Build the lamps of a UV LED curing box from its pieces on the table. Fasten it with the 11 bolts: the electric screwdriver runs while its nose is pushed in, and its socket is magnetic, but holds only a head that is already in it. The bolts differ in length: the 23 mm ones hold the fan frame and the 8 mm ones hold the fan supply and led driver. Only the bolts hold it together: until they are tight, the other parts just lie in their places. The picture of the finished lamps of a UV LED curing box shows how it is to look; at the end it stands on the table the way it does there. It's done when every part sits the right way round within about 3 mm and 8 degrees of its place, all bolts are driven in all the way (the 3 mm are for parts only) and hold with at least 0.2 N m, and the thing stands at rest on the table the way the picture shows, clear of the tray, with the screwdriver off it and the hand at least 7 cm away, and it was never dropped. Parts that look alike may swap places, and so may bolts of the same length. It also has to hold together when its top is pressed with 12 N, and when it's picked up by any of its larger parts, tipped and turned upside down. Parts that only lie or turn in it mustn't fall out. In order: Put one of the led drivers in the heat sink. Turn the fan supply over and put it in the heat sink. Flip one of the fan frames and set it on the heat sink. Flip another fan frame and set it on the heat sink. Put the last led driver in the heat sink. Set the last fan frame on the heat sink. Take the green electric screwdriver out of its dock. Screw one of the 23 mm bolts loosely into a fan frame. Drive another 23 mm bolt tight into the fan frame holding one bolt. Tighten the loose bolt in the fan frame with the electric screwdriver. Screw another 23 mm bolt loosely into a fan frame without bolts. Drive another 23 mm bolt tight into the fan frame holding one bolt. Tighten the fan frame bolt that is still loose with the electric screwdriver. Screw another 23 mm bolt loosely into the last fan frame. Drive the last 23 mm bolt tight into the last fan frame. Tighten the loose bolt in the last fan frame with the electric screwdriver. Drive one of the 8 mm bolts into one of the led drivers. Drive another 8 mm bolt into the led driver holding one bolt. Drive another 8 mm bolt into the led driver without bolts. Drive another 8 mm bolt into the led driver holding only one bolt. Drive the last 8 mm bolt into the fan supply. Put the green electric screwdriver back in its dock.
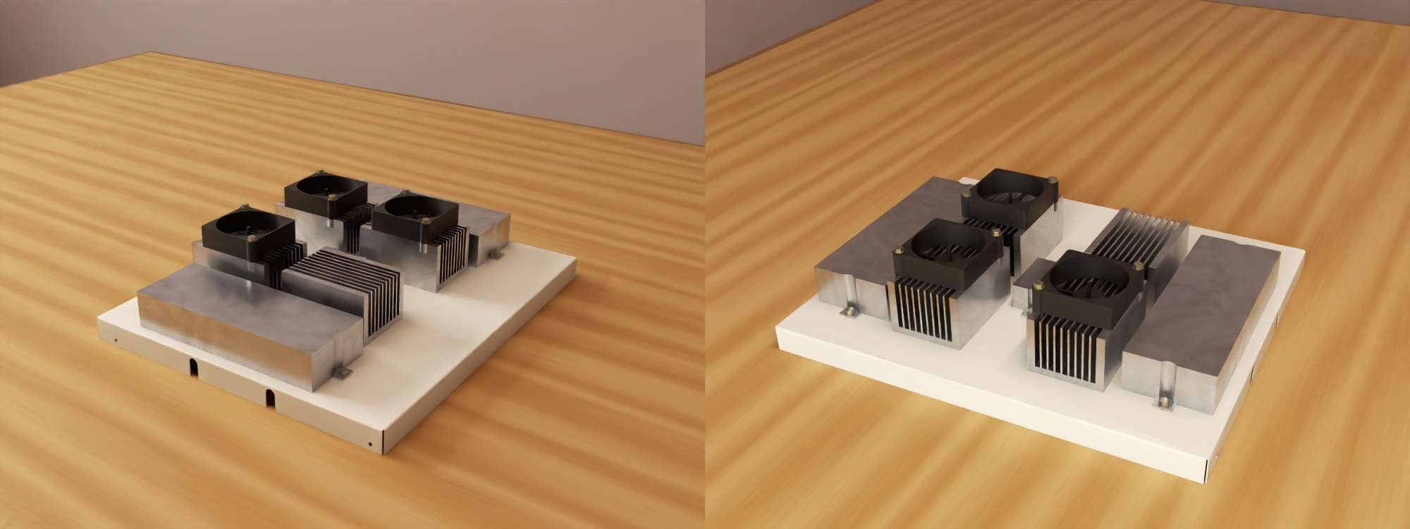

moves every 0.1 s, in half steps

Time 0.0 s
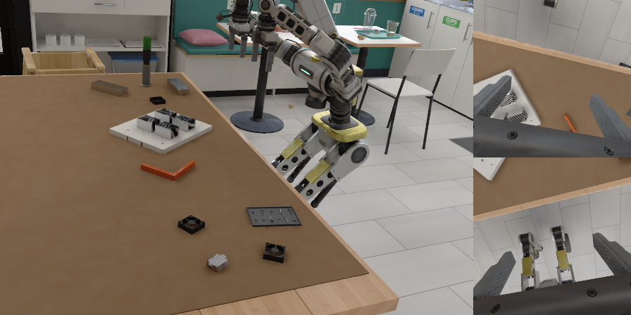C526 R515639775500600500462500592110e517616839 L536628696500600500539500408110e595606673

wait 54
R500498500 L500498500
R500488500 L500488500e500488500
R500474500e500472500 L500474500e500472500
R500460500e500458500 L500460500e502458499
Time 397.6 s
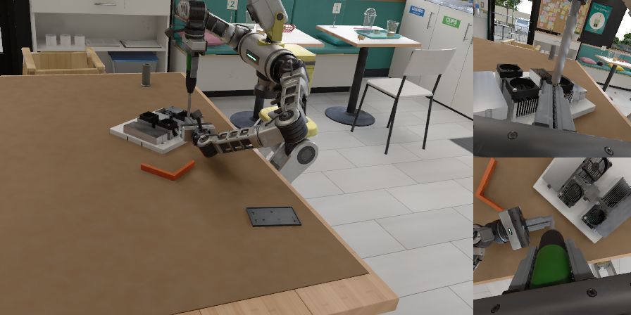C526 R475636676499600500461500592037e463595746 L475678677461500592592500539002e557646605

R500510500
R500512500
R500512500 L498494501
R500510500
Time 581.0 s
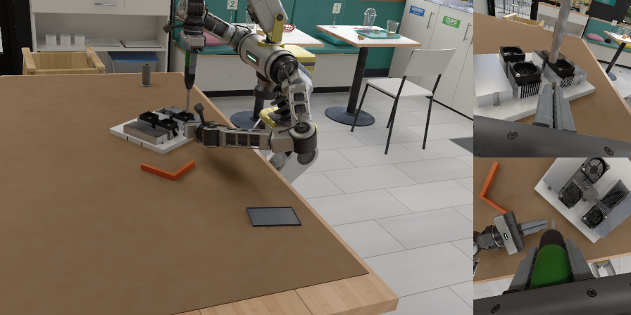C526 R474633675500600500462500592037e464596745 L477679674462519591592500538002e567656608

L486494523511500504500
hold
hold
hold
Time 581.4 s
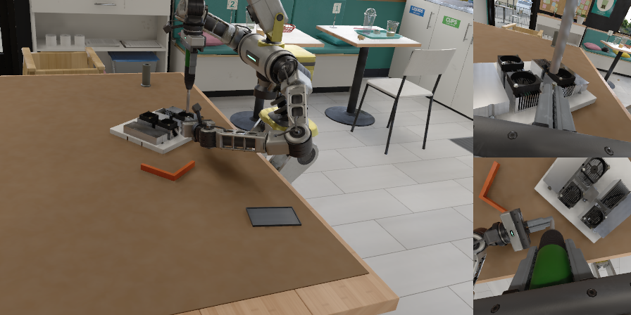C526 R474633675500600500461500592037e464596745 L475678677462514591592500539002e565659610

hold
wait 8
R501500502
R503502500
R504508502
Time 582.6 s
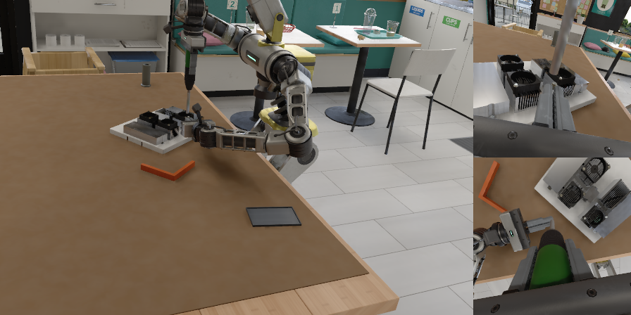C526 R474633676500600499462500592037e464596745 L475678677462514591592500538002e565659610

R507514502
R505514503
R503512500
R500512500
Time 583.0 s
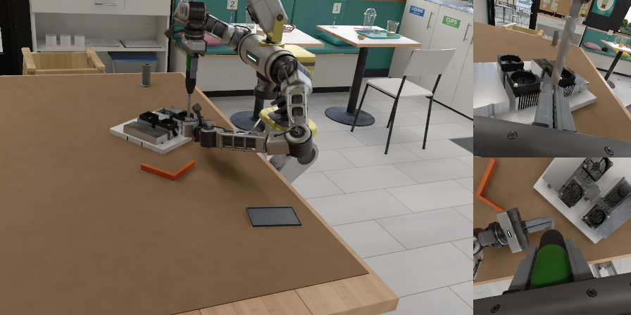C526 R475637676500600499462500592037e463597745 L475678677462514591592500538002e565659610

R500510500
R500510500 L498494501504500502500
R500510500 L498494501510500505508
L498494501514500507500
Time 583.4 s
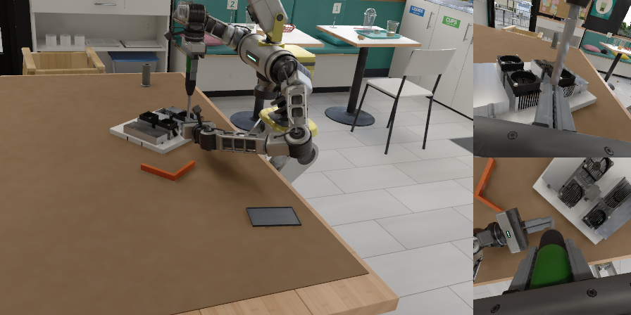C526 R475638676499600500461500592037e462598745 L475679677462510592592500539002e565660610

L500492503515500505500
L500494503515500505500
L500496503510500505500
L498496501505500503500
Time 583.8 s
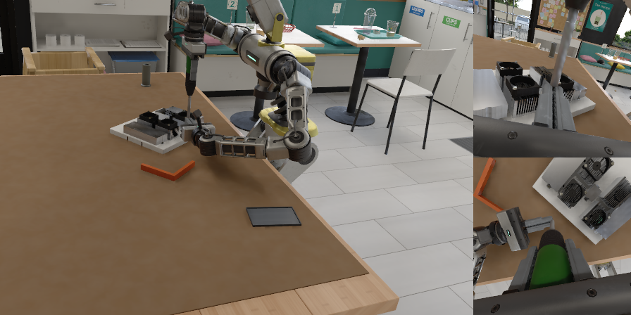C526 R475638676500600500461500592037e462598745 L475678677462502592592500538003e565663612

L498496501504500502500
hold
L501496502
R501502502
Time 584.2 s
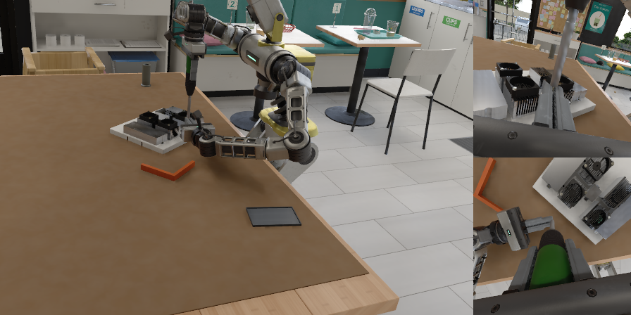C526 R475638676500600500461500592037e462598745 L475678677462501592592500538003e565664612

R501500502
R500498500
R500498500
R500498500
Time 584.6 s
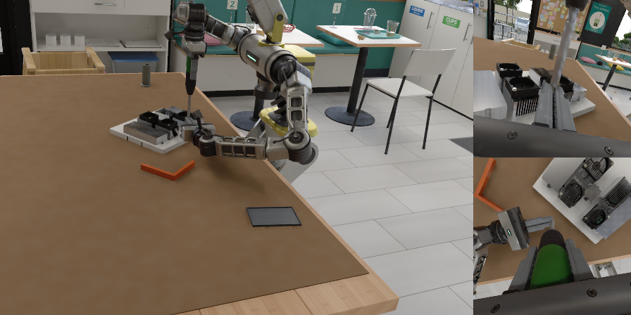C526 R475638676500600500461500592037e462598746 L475678677462500592592500538002e565664612

hold
L500498500
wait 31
L500500500500500500514
L500500500500500500511
hold
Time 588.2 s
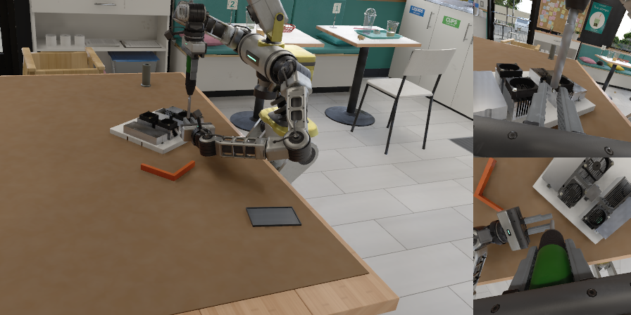C526 R475638676500600500461500592037e462598746 L475678677462500592592500538013e565664612

hold
hold
L502500496
R500494503 L505500490
R494490511 L509500479
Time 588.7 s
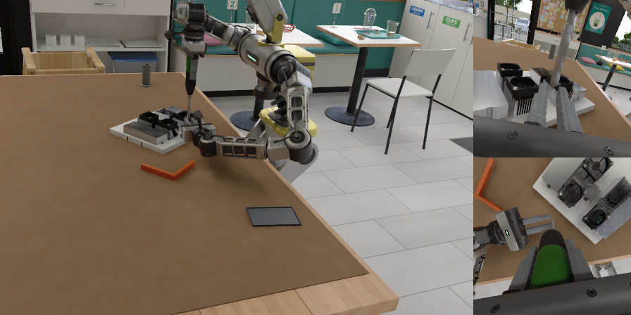C526 R475638676500600500461500592037e462598746 L476678675462500592592500538013e566664612

R486492523 L512500468493500498500e514474485
R471502543 L512498458479500491500
R458510562 L509496455466500485505
R452516576 L508494454450500479500
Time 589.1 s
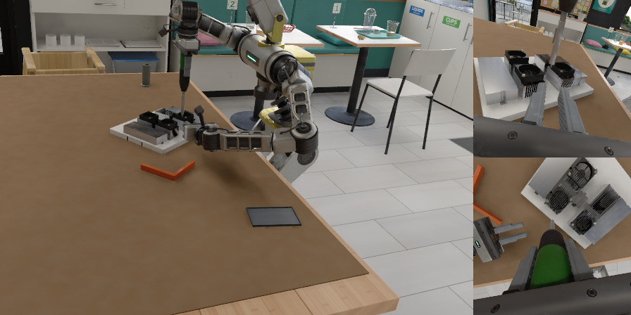C526 R469638685499600499461500592037e457599755 L478677667462516591592500539018e569655608

R452524576 L507494449441500477521
R458530565 L507492447437502475500
R468536549e485518553 L506492445435500474523
R482544528 L507492444434500472500
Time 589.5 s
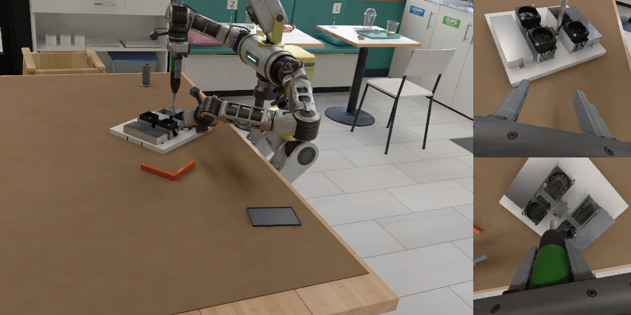C526 R459647700500600499462500592037e452604770 L480675654471567568592501538062e567643604

R495544512 L507490441434500472524
R498534504 L507488438434500472500
R500518500 L509484440437500473513
R502506499 L507482441438498474500
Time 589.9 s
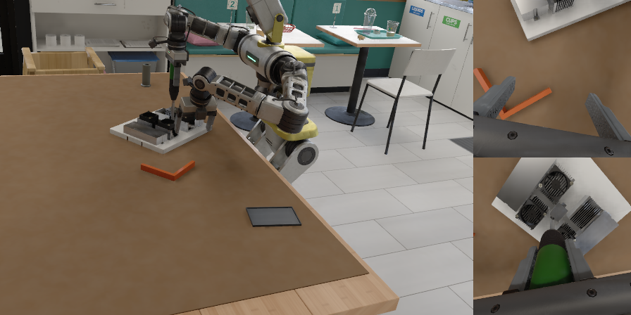C526 R459654701500600500461500592037e450608772 L481672641488595527592500539099e556637604

L507484447444500477500
R500498500 L507488462459500483500e458478507
L505492478474500488500
L502498490
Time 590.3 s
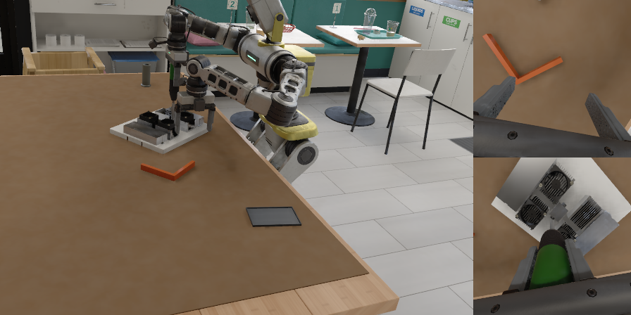C526 R459654701500600500461500592037e450608772 L482670633499600500592500539099e547633605

hold
hold
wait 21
R500498500
R500502500
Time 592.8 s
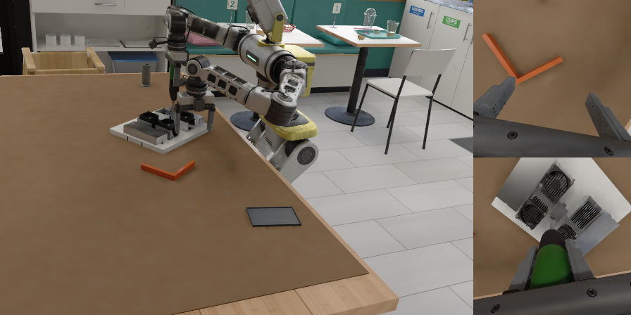C526 R459654701500600500461500592037e450608772 L483670633500600500592500539099e547633605

R500508500
R497514500
R497518500
R498520501
